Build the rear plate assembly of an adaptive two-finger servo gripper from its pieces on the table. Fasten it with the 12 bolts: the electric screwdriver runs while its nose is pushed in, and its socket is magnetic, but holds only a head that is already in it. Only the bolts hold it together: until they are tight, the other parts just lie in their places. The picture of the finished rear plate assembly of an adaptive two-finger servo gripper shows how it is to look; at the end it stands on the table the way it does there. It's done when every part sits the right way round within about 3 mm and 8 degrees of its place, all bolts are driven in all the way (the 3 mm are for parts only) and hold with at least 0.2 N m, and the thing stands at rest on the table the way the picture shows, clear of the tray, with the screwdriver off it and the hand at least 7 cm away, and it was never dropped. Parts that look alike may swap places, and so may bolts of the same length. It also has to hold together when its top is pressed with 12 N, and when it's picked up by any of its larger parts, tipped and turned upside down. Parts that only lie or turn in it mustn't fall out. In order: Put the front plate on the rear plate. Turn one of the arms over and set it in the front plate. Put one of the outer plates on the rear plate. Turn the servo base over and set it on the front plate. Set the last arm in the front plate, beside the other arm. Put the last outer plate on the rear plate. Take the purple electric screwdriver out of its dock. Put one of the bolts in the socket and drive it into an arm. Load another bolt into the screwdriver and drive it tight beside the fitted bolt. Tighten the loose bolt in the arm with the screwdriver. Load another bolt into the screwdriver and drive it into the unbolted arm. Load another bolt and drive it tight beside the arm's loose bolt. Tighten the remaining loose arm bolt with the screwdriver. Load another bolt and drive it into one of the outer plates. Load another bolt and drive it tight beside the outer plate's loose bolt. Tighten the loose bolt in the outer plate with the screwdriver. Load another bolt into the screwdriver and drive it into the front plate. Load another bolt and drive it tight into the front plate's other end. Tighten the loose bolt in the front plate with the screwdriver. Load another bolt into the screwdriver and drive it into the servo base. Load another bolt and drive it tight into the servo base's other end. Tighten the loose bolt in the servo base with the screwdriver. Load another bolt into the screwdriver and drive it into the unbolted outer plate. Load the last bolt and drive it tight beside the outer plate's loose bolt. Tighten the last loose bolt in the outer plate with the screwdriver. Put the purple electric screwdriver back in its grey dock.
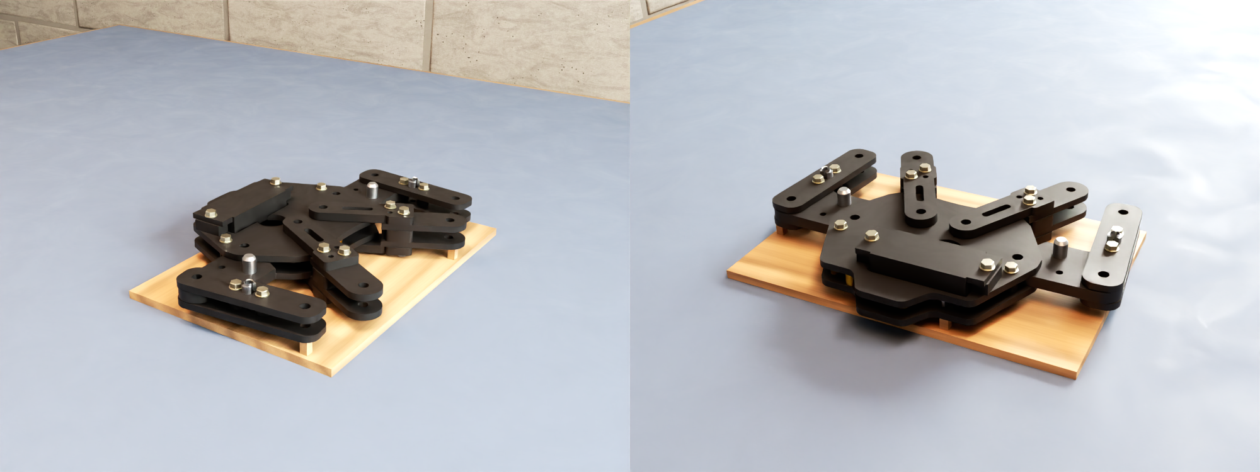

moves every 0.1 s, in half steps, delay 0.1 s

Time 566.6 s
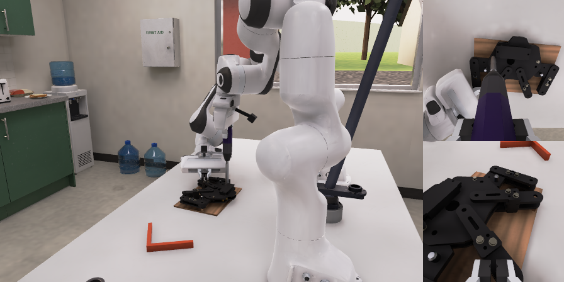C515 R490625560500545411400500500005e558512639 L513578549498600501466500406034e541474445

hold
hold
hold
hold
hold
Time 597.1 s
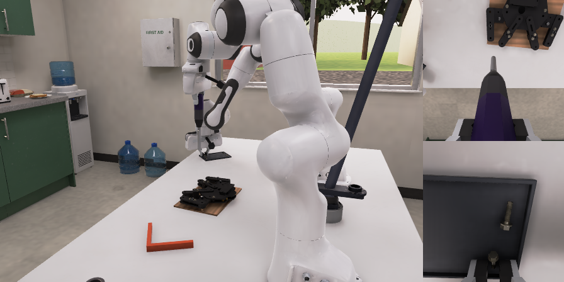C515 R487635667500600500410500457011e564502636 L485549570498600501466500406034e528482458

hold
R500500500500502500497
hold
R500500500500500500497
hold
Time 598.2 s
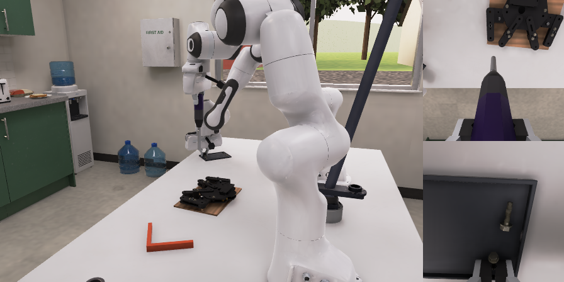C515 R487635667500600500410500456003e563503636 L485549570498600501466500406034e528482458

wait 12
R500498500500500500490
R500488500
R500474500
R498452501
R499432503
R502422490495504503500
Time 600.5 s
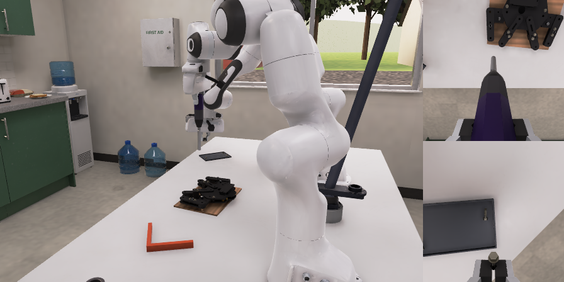C515 R488612657493598483406488468003e576489630 L485549570498600501466500406034e528482458

R506490440464518505500
R506490438464516505500
R504490439463516504500
R504490439462516502500
R505492441462516502500
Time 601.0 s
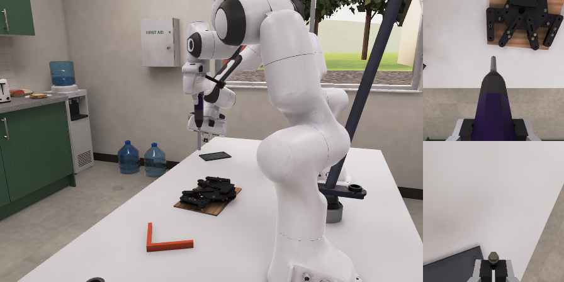C515 R490609641484588455403476489003e581487632 L485549570498600501466500406034e528482458

R505492441464516501500
R505494441463514499500
R504492439463514499500
R505494441463514499500
R505498441462512497500e512522535
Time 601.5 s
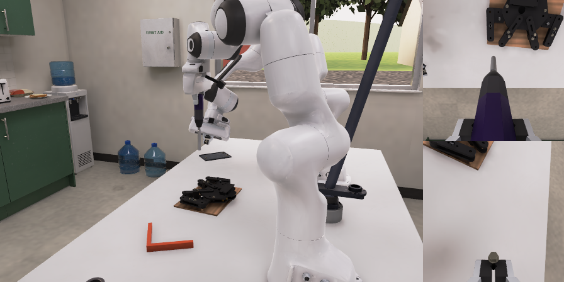C515 R491606625475569432404476511003e585488635 L485549570498600501466500406034e528482458

R506500443461510498500
R506500443461510498500
R506500443461510496500
R505500445463508495500
R504500444463506495500 L504498512
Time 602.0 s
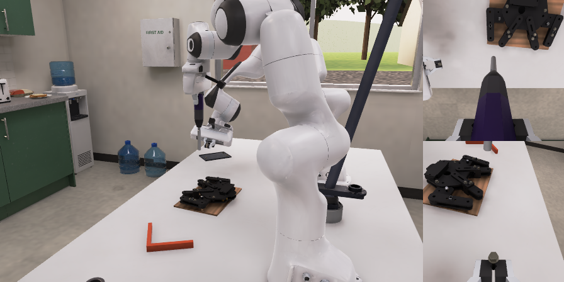C515 R492606609469543415405486527003e587495644 L485549570498600501466500406034e528482458

R505498436463506495500 L509498529
R501498434469504496500 L514498543
R497498438476502497500 L516496548
R492498447483502498500 L514496543
R492498459e492518511 L513498534
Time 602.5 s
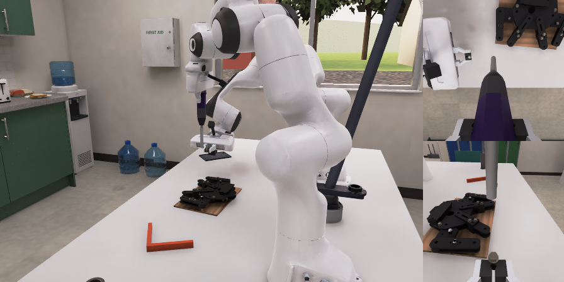C515 R492606593467519407406499533003e585504652 L488549579498600501467500406034e526486464

R493498470497500499500 L509498525
R495498478 L508500519
R496498484 L505498513
R496498488 L503498510
L504498507
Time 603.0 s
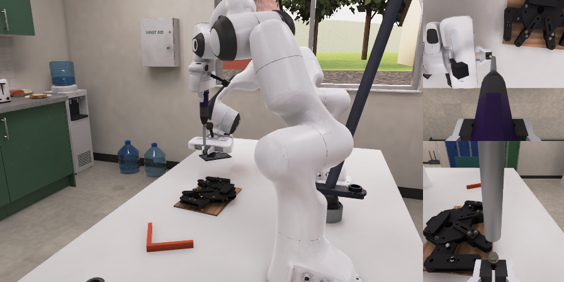C515 R490605586467517407406500534003e583507653 L490549585498600501466500406034e525490469

R499500498
hold
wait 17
L500502500
L498510501
L497514499
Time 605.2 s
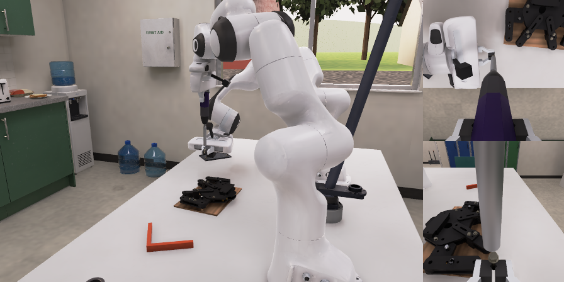C515 R490605586467517407406500534003e582507653 L491549585498600501466500406034e525491470

R500498500 L499512498
L500506500
L500504500
L500506500
L500506500
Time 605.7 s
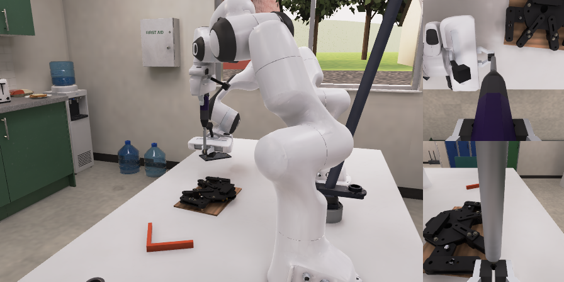C515 R490605586467517407406500534003e582507653 L490553585498600501466501406034e525491470

L500508500
L500510500
L500512500
L500512500
hold
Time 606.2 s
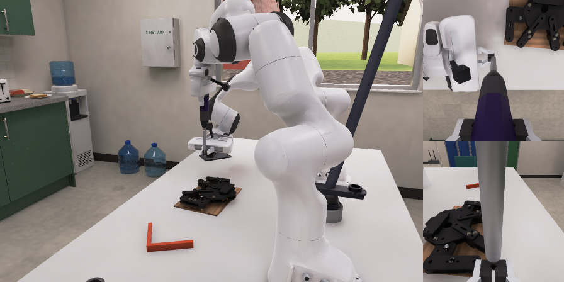C515 R490605586467517407406500534003e582507653 L490553586498600501467501406034e525491470

L500508500
hold
R500498500
hold
hold
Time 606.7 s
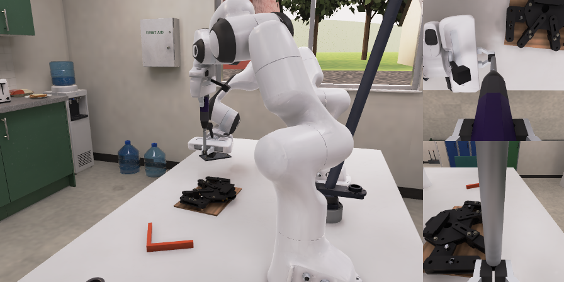C515 R490605586467517407406500534002e582507653 L490554586498600501466500406034e524491470

hold
hold
hold
hold
hold
hold
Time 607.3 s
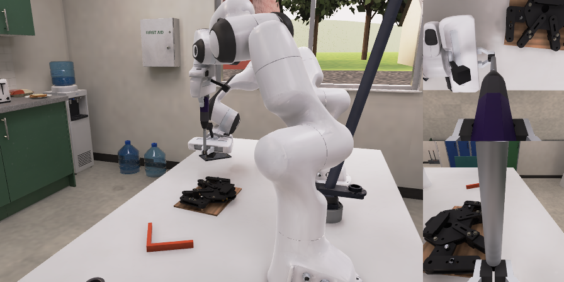C515 R490605586467517407406500534002e582507653 L490554586498600501466500406034e524491470

hold
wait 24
R500498500500500500515
R500498500500500500509 L500502500
L500498500
L500494500
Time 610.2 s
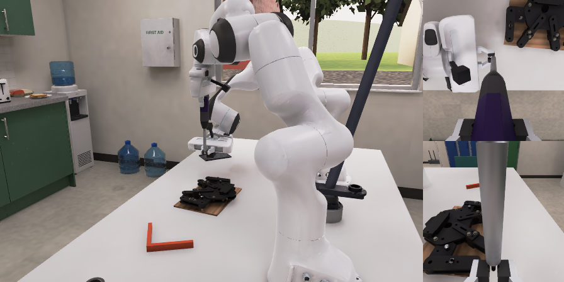C515 R490605585467517407406500534013e582507653 L490554586498600501466500406034e524491470

L500490500
R502502504 L502482499
R506504511503498501500 L503470496
R505504509507496501500 L514464484
R502504499513494500500 L528468463
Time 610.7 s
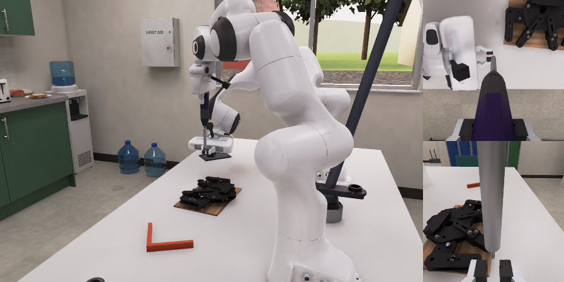C515 R491605587468518407405499533011e583507653 L491550585498600501467500406034e525491470

R501506486518488500500 L542478439
R499508478521484500500 L549488417
R498510474521484500500 L554500410
R497510472522482499500 L556508409
R498508471523480501500 L555520412
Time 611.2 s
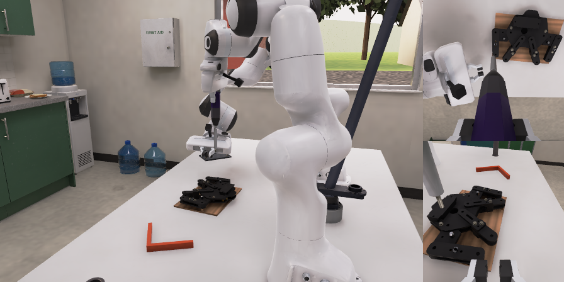C515 R491608582479534408402495520011e578502647 L503548566498600502466501406034e535478453

R498508471521480500500 L553528417
R498510474520480499500 L546542430
R497510472520480499500 L537554446
R497508472518478500500 L524558464497500499500
R498510471516476500500 L511550483
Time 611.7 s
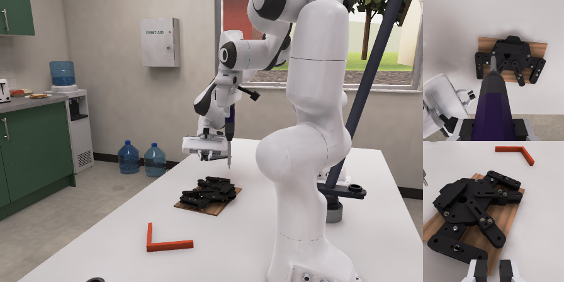C515 R490610575497550414400493500011e571497637 L515559547498600501467501406034e548472437

R499510473515476499500 L502538495
R498508471514478497503 L502528499
R498512471514478497500 L502520499
R501518468512476498495 L500516500
R504524469510478497500 L498512501
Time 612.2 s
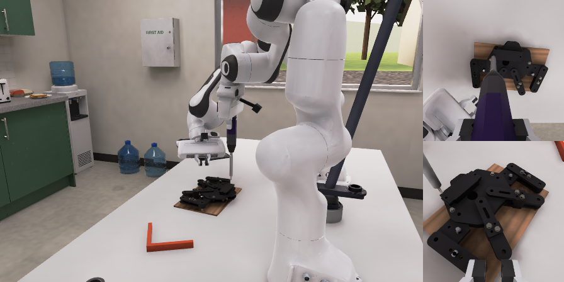C515 R490613567516561422403496477014e563497629 L516568546498600501466500406034e547472439

R505530470507484496494 L499508498
R504530473505490497500 L500502500
R505528479502494499500 L500500500
R503522485
R504520491
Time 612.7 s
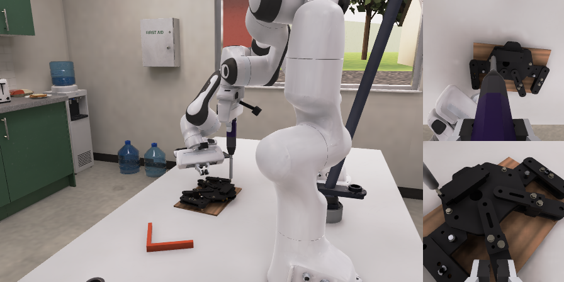C515 R491620560527564428406500465006e556502625 L516570546498600501467500406034e546472440

R503514494
R502510495503500501504
R502506495502500499504
R501502497500500500504
R501500502500500500497
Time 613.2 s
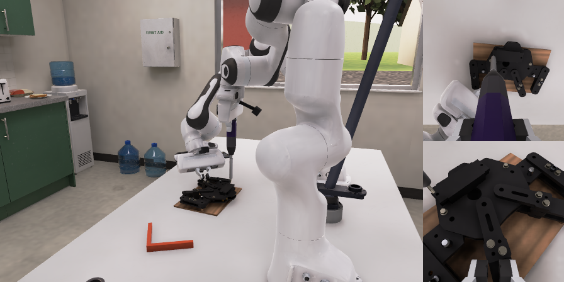C515 R491624558527564428406500465010e554504625 L516570546498600501467500406034e546472440

hold
hold
R500500500500500500504
hold
hold
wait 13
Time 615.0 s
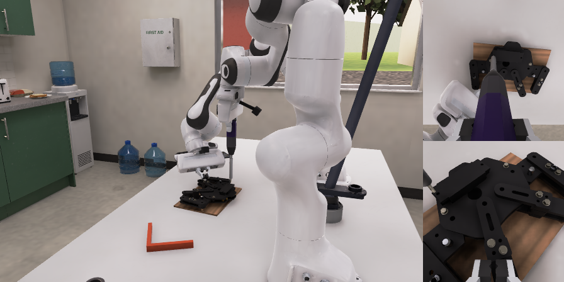C515 R492623559527564428406500465004e554504625 L516570546498600501467500406034e546472440

hold
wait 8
L500500500
R498504501 L499502498
R498506501 L501504497
L501502497
